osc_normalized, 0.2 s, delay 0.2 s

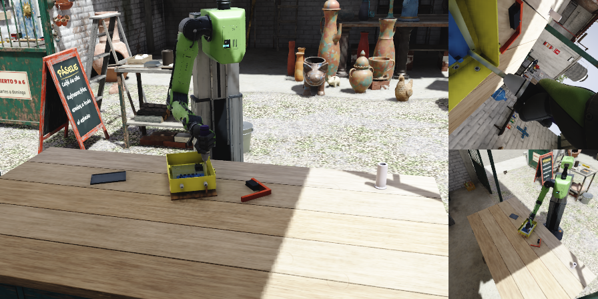R 604 -314 959, 78 -62 -2, 62 78 -10, 0, tips 37 65 101, 20 34 72, 5 33 71, -9 29 67. Base. Camera 2179 -751 1590, -88 30 -37, 33 94 -3

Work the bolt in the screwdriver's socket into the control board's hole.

[0.012, -0.028, -0.010, 0.047, 0.019, -0.016, 1.00, 0.000, 0.000, 0.000, 0.000, 0.000, 0.000, 0.007, -0.001, 0.005, 0.000, 0.000, 0.000, 0.000, 0.000, 0.000]
